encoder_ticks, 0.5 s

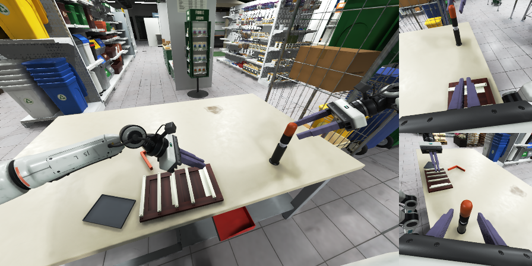R joints 49 81 -39 58 -51 90 -83, 466 -533 208, 41 64 -65, 85 -53 0, 70. L joints 79 22 -88 89 -74 46 -36, 467 -118 131, -3 -74 -67, -100 3 0, 8. Torso joints 313. Base. Head -16 38. Camera 153 -24 535, 76 -22 -61, -27 -96 0
2606,2975,1603,2703,1468,3067,1108,70,2944,2304,1047,3065,1203,2566,1636,8,313,0,0,2048,1867,2480

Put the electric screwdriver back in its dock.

2641,2976,1616,2662,1444,3125,1103,70,2944,2304,1047,3066,1203,2566,1636,9,313,0,0,2048,1868,2480
